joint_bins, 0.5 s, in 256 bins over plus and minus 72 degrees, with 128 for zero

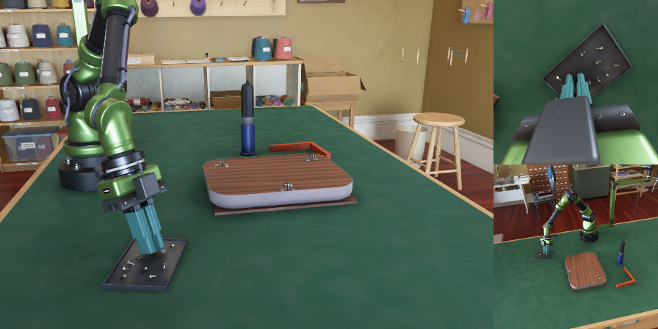R joints 47 34 -33 118 54 35 -93, 147 -404 22, 23 -23 -95, -69 -72 0, 9. Camera 200 -1078 375, 15 94 -32, 99 -16 -1

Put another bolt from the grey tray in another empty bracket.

129 129 129 128 130 127 126 26
